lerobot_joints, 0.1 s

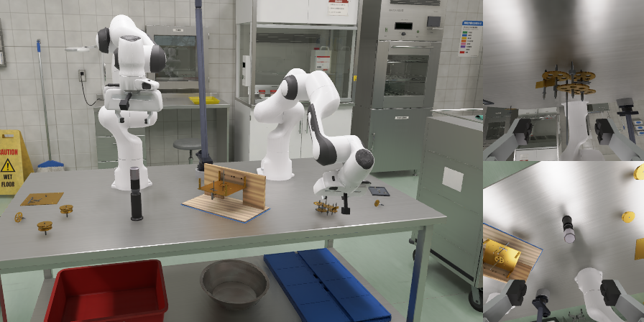R joints 6 -21 -3 132 -1 69 24, 499 -341 391, -1 -1 -100, -34 -94 1, 80. L joints -2 48 -2 83 -1 93 -9, 616 402 86, -68 0 -73, -8 -99 7, 68. Camera 2079 -364 663, -93 25 -26, 25 97 2
{"right_j1.pos": 6.0, "right_j2.pos": -20.9, "right_j3.pos": -3.1, "right_j4.pos": 131.8, "right_j5.pos": -1.1, "right_j6.pos": 69.2, "right_j7.pos": 23.6, "right_grip.pos": 100, "left_j1.pos": -2.2, "left_j2.pos": 48.0, "left_j3.pos": -1.6, "left_j4.pos": 82.6, "left_j5.pos": -1.3, "left_j6.pos": 92.9, "left_j7.pos": -9.5, "left_grip.pos": 85}

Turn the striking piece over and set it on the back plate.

{"right_j1.pos": 6.0, "right_j2.pos": -20.9, "right_j3.pos": -3.1, "right_j4.pos": 131.8, "right_j5.pos": -1.1, "right_j6.pos": 69.2, "right_j7.pos": 23.6, "right_grip.pos": 100, "left_j1.pos": -2.3, "left_j2.pos": 46.5, "left_j3.pos": -1.6, "left_j4.pos": 88.2, "left_j5.pos": -1.3, "left_j6.pos": 88.4, "left_j7.pos": -9.4, "left_grip.pos": 85}
